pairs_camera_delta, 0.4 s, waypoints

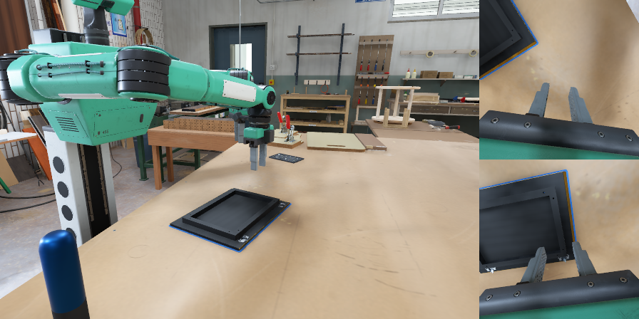R 59 15 905, -1 96 27, 53 -23 81, 44. L -1 -78 1066, 0 96 28, -31 -26 91, 32. Base. Camera 391, 0 -96 -28

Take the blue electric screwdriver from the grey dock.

R: position x=-7 y=-4 z=-18 rotation rx=+0.0 ry=-4.6 rz=-1.4 | L: position x=+11 y=-1 z=+15 rotation rx=+0.0 ry=-1.3 rz=-0.5 grip=+5 | base forward=+0 left=+0 turn_left=+0.0
